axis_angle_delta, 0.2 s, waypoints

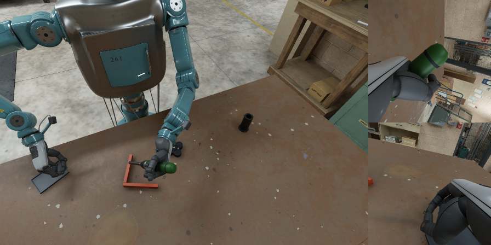R 436 -353 50, 23 43 -87, 94 -34 7, 0, tips 18 40 106, 20 52 108, 6 45 63. L 652 -104 227, 33 -85 42, -63 13 76, 0, tips 35 -64 102, 20 -38 67, 5 -38 65. Base. Camera 893 -102 744, -54 28 -79, 43 90 3

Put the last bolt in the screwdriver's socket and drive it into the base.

right position: 1.5 4.5 0.9; rotation: 0.67 -0.51 -0.55 9.0; thumb: 0.0 0.5 -0.2; index: 0.0 -0.4 -0.2; middle: 0.0 0.0 0.0
left position: 0.0 0.0 0.1; rotation: 0.87 0.49 -0.06 0.2; thumb: -0.1 -0.1 -0.1; index: 0.1 -0.8 -0.8; middle: 0.1 -0.9 -0.9
base: 0.0 0.0 0.0
